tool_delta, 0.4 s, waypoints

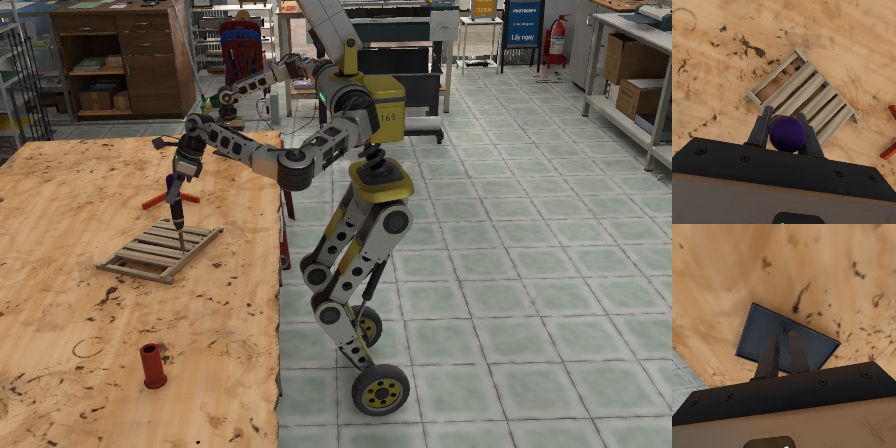R -425 867 2274, 0 100 0, -100 0 -2, 15. L -451 696 1481, -46 88 -12, -24 0 97, 32. Base. Camera 1664, -1 47 88, 100 2 0

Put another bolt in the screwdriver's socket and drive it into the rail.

R500500500 L497501504499500500469 B500500500
